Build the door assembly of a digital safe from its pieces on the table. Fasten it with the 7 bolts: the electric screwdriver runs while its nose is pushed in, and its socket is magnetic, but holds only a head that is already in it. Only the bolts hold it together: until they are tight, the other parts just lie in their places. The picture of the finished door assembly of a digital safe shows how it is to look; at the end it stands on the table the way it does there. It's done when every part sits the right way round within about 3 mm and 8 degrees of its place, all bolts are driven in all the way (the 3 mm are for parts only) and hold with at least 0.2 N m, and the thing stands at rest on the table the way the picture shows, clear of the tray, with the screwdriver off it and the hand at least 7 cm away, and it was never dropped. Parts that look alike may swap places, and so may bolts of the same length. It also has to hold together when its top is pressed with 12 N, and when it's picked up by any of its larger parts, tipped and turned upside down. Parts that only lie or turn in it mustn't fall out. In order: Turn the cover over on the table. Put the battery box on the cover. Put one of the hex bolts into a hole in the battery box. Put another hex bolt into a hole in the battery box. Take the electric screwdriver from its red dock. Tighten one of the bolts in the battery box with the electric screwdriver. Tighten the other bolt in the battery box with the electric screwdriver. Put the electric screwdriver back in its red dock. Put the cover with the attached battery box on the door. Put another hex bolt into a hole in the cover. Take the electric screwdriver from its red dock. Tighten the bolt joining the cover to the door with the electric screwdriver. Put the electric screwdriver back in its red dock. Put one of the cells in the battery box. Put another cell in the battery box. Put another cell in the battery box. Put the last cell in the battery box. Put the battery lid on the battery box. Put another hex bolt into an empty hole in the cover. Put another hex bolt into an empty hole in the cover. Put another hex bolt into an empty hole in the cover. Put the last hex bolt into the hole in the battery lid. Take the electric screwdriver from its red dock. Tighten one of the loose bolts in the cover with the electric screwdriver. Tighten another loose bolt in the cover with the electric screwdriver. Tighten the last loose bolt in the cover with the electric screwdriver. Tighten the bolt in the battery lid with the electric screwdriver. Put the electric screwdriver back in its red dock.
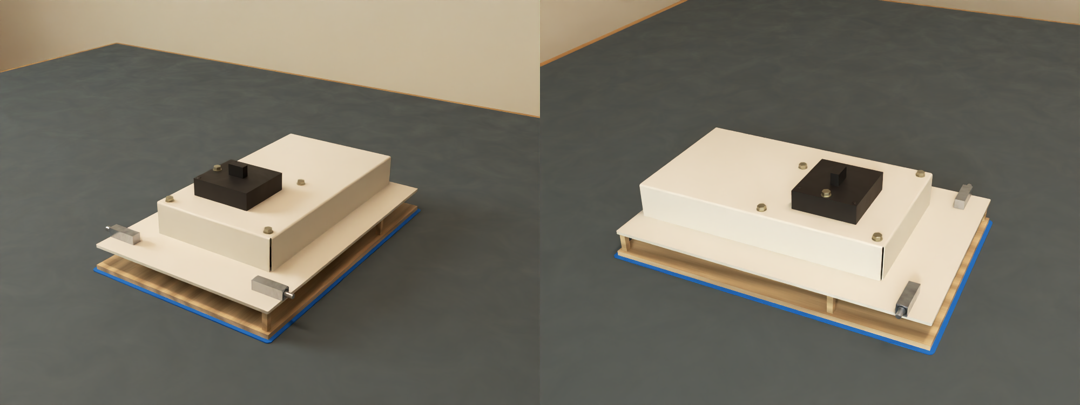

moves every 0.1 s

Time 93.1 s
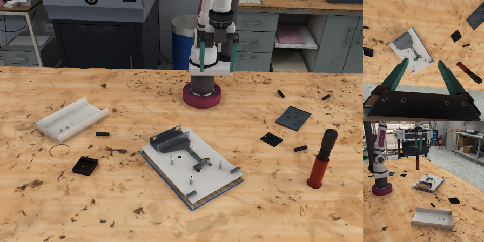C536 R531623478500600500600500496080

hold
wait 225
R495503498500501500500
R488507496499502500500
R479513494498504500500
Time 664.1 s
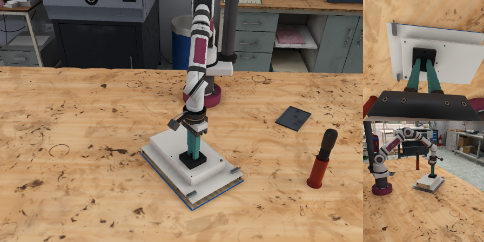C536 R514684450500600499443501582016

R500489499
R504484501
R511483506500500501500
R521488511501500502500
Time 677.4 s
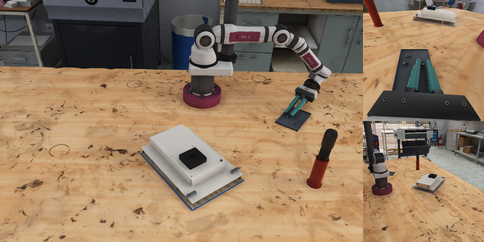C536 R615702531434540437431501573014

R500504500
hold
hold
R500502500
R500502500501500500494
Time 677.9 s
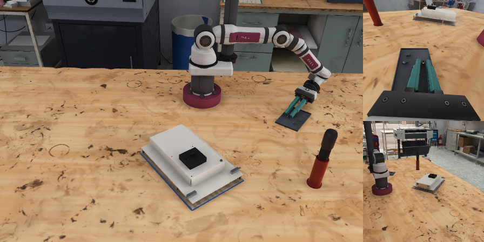C536 R615703531434540437431501573014

hold
R500502500500500499494
R500502500500500499497
hold
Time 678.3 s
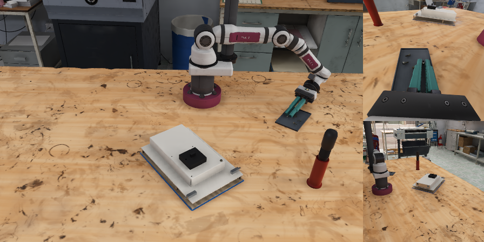C536 R615703531434540437431501573009

R500502500501500500497
R500502500501500500497
R500502500501500500497
R500502500500500499497
R500502500500500499497
R500502500501500500497
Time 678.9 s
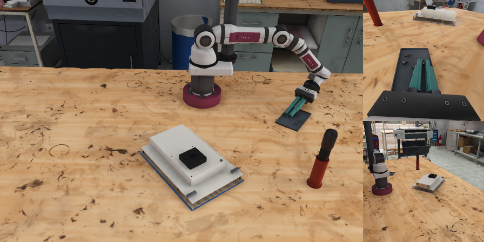C536 R615703531434540437431501573008

R500502500501500500497
R500502500501500500497
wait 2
R500502500500500499500
hold
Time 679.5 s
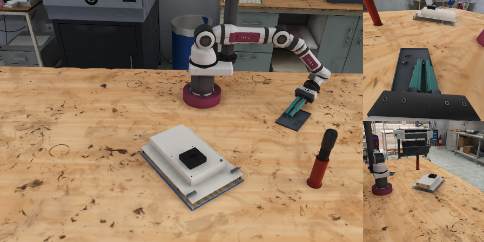C536 R615703531434540437431501573008

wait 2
R500502500501500500497
hold
R500502500501500499497
hold
R500502500500500500500
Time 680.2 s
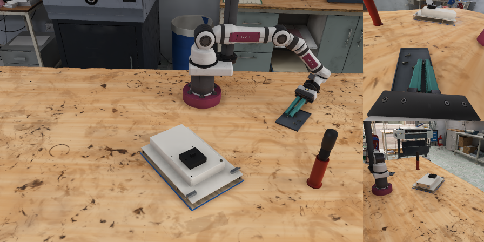C536 R615703531434541437431501573008

R500497500
R500489499501500500497
R499484495502501499500
R493484489504503498500
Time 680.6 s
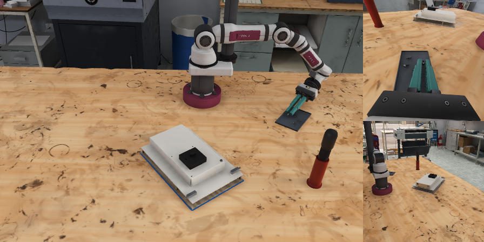C536 R615700531434542438432500573008

R487487479506505496500
R482490469509507494500
R479493464511508493500
R478495462511508492500
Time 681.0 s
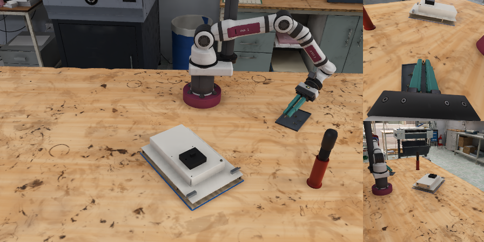C536 R608695519433554450438496579008

R476495460511509491500
R475494460511509491500
R474495461510508490500
R474496463509508490500
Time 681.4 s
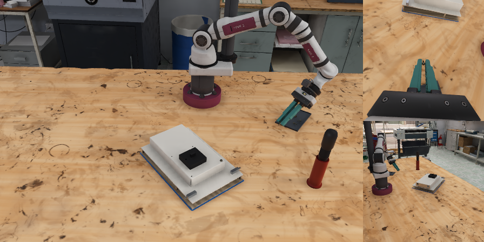C536 R597693502436571469448490585008

R474495463508508490500
R474494462507508489500
R473493462507508489500
R473493462506508489500
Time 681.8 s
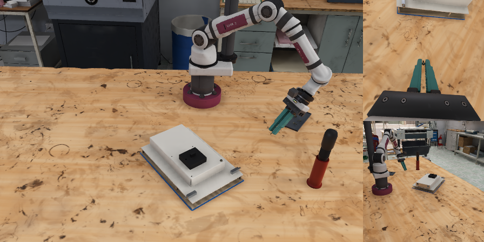C536 R587691488445582484456488589008

R471494463505507489500
R469495464505507488500
R468495464504507488500
R468494465503507489500
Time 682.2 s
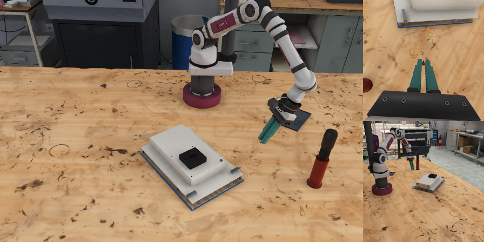C536 R573688471461592498466487593008

R467493468502507489500
R466494471502507489500
R464495473502507489500
R462495473501507489500
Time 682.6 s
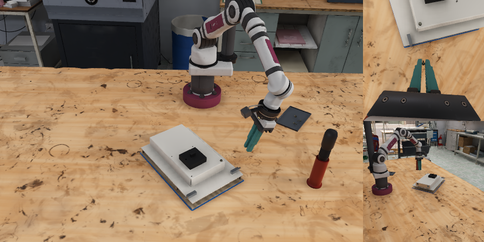C536 R558685458478597506474489596008

R461494473500507490500
R461493472500506490500
R461493473500506490500
R460493475499506490500
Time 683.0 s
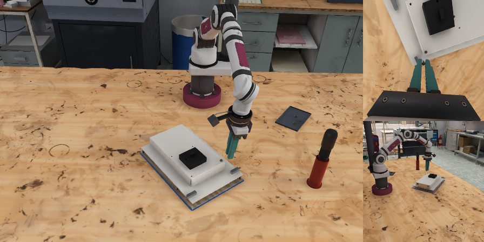C536 R541682447495600508482491598008

R460494476499506490500
R459495477499506491500
R460495478498506491500
R461495480498506492500
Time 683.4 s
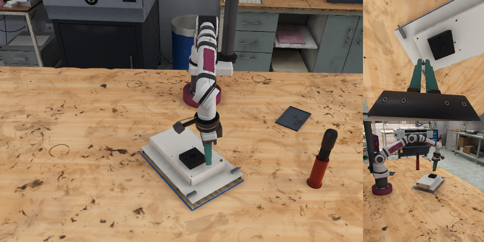C536 R523680437510599506490495599008

R467499484498505493500
R477506489498503495500
R487512493
R495514496499501500500
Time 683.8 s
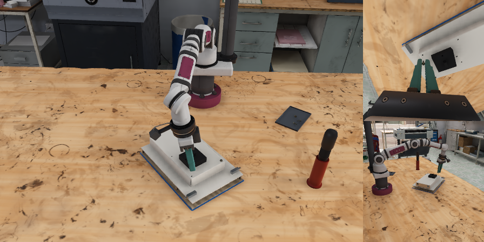C536 R513681432518598504494497600008

R499511498
R500507499500500500500
R500503500
hold
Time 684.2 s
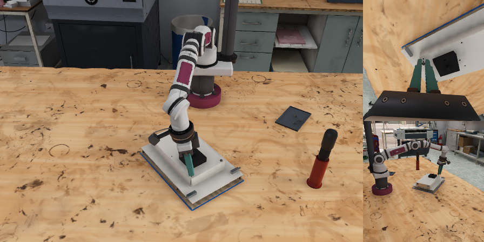C536 R512685432518598504495497600008

hold
hold
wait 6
R500501500
R500503500
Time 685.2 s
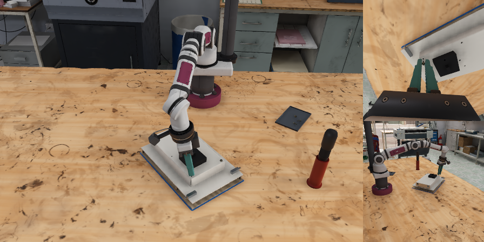C536 R513685432518598503495497600008

R500503500
R500503500
R500503500
R500503500
